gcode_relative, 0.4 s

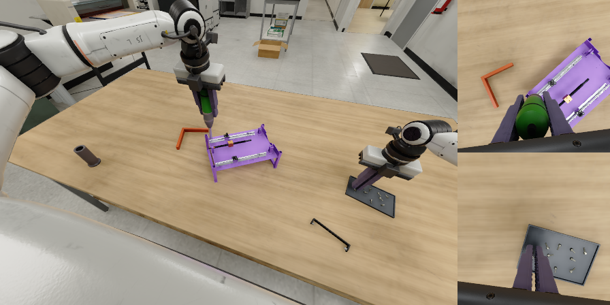R 562 -335 23, 0 0 -100, -17 -99 0, 6. L 565 237 214, 21 0 -98, -1 -100 0, 37. Base. Head 18 50. Camera 142 24 543, 62 20 -76, 32 -95 0

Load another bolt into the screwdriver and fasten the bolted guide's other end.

T1 G91 G1 X0.6 Y-0.1 Z-5.7 A0.0 B0.0 C0.5 S0.0
T2 G91 G1 X-0.6 Y-1.0 Z-0.5 A0.0 B0.0 C0.0 S0.0
